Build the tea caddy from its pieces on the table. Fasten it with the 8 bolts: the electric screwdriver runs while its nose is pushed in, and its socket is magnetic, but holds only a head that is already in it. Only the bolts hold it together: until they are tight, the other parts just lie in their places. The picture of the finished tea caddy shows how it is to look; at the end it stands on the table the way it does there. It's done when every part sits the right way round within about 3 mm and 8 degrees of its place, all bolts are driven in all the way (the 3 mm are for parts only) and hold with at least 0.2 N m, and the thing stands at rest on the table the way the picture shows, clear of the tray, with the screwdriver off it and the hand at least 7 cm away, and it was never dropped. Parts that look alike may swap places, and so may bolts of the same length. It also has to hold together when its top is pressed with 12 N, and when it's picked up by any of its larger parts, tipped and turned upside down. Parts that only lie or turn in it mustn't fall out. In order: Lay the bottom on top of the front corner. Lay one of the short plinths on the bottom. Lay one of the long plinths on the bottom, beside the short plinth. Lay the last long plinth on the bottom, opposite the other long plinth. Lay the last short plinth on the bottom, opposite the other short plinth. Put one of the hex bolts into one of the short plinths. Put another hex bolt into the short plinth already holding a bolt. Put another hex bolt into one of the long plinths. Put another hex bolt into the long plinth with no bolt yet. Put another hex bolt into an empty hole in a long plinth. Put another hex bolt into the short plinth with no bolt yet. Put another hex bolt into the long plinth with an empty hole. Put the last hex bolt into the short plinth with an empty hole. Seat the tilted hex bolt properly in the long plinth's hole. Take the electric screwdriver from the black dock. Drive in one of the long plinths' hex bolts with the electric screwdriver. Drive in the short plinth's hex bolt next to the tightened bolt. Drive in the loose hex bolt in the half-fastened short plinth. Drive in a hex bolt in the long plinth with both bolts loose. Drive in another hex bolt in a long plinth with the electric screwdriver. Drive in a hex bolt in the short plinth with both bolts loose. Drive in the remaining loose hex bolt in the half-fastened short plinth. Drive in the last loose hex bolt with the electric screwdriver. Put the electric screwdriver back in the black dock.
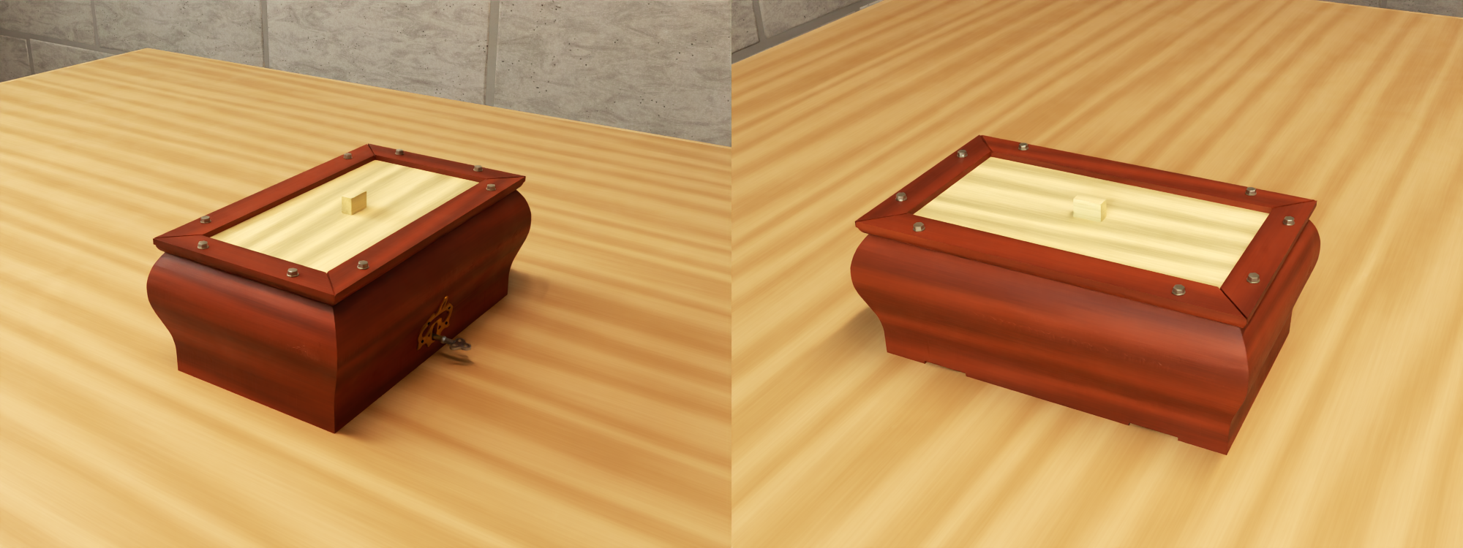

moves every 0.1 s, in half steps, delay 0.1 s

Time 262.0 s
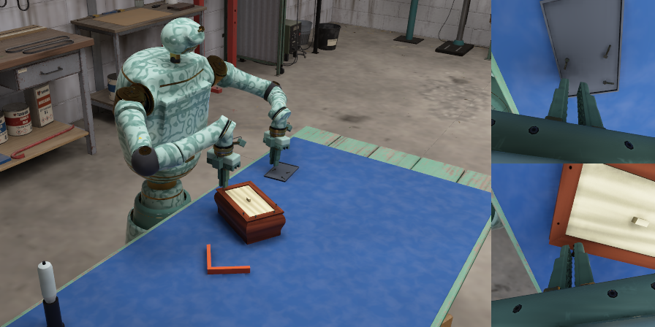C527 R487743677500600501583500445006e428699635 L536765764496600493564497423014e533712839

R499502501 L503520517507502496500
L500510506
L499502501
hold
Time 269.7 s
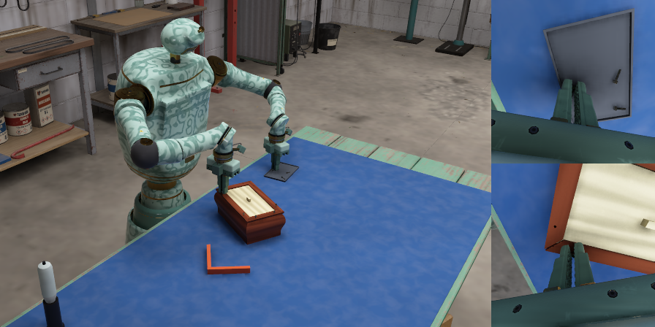C527 R487749677500600501583501445006e429691633 L537772768501600499561499421006e533710840

hold
hold
hold
hold
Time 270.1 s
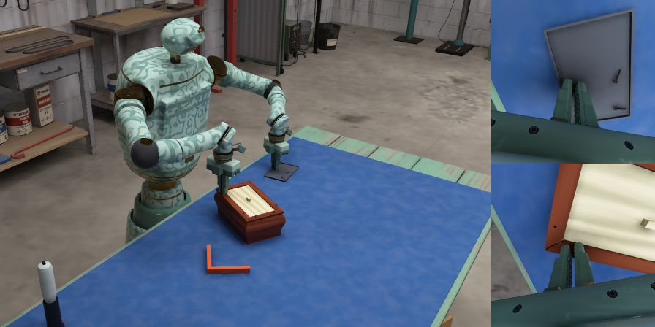C527 R487749677500600501583501445006e429691633 L537772768501600499561499421006e533710840

hold
hold
R500500500500500500514
R500500500500500500510
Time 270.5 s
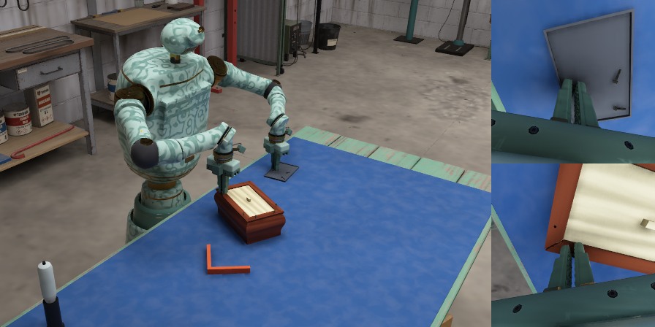C527 R487749677500600501583501445009e429691633 L537772768501600499561499421006e533710840

hold
hold
R500494500 L500500500
R501484501 L500496500
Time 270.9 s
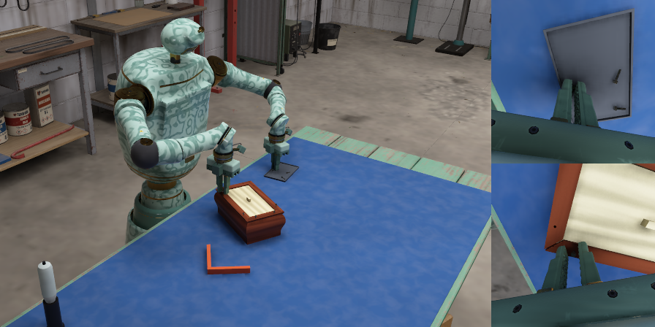C527 R487749677500600501583501445016e429691633 L537772768501600499561499421006e533710840

R501472501 L503492500
R500456500 L506494497
R499454499 L510500496500500500497
R500500500 L500500500
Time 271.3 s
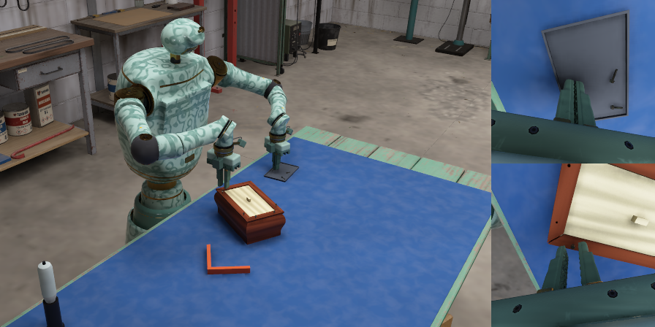C527 R487742677500600501583500445016e429687633 L538771768501600499561499421000e534710840

L494498503
R499510501
hold
hold
